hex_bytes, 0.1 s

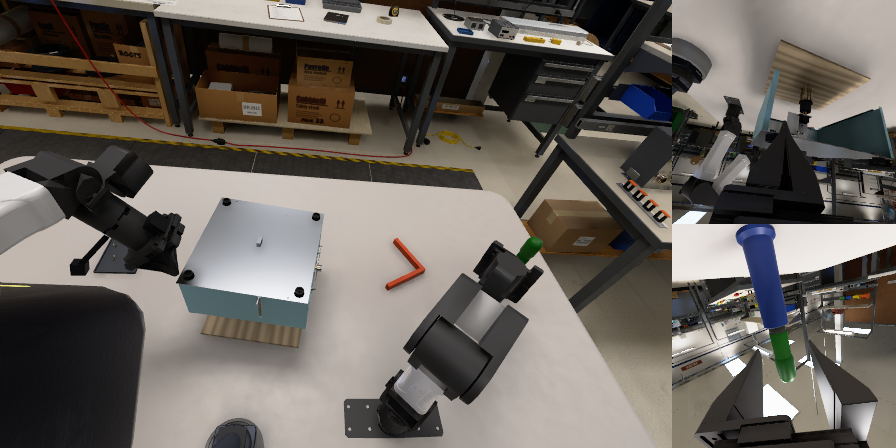R 489 600 483, 70 13 70, -70 1 71, 62. L -244 543 375, 62 78 4, -8 1 100, 0. Camera 1497, 9 71 70, 99 -12 0

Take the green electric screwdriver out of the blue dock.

7FC7F97FF8017F68012E0800800800800800800FFF
